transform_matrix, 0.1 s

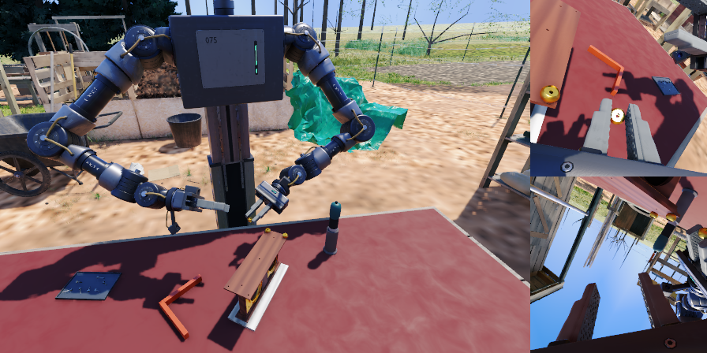R 435 -118 243, 45 89 -9, -71 29 -64, 44. L 389 -25 152, 42 -84 -34, -76 -53 36, 17. Base. Camera 1040 -177 665, -84 26 -48, 30 95 -2
right matrix: 0.541 -0.709 0.451 0.435 -0.356 0.293 0.887 -0.118 -0.762 -0.641 -0.094 0.243; gripper: 0.044
left matrix: 0.486 -0.764 0.424 0.389 -0.111 -0.535 -0.838 -0.025 0.867 0.360 -0.344 0.152; gripper: 0.017
base: 0.000 0.000 0.000

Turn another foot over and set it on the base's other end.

right matrix: 0.540 -0.710 0.452 0.446 -0.358 0.293 0.887 -0.080 -0.762 -0.641 -0.096 0.230
left matrix: 0.516 -0.727 0.453 0.421 0.176 -0.427 -0.887 -0.008 0.838 0.538 -0.092 0.198; gripper: 0.000
